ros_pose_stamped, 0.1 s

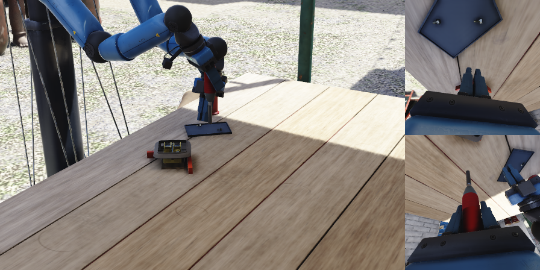R 704 -149 237, 25 41 -88, -85 53 1, 38. L 598 -49 77, 1 -38 -93, 99 -15 7, 8. Base. Camera 1514 -1475 740, -50 77 -39, 84 54 -2
right_pose: {position: {x: 0.7038, y: -0.1489, z: 0.2374}, orientation: {x: -0.470, y: 0.847, z: 0.123, w: 0.217}}
right_gripper: {position: 0.0376}
left_pose: {position: {x: 0.5979, y: -0.0485, z: 0.0768}, orientation: {x: 0.750, y: 0.633, z: -0.120, w: 0.151}}
left_gripper: {position: 0.0080}
base: {forward: 0.0000, left: 0.0000, turn_left: 0.000}

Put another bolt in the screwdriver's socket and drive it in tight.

right_pose: {position: {x: 0.7034, y: -0.1489, z: 0.2385}, orientation: {x: -0.470, y: 0.847, z: 0.123, w: 0.217}}
right_gripper: {position: 0.0280}
left_pose: {position: {x: 0.5971, y: -0.0343, z: 0.0723}, orientation: {x: 0.828, y: 0.539, z: -0.080, w: 0.134}}
left_gripper: {position: 0.0090}
base: {forward: 0.0000, left: -0.0001, turn_left: 0.000}
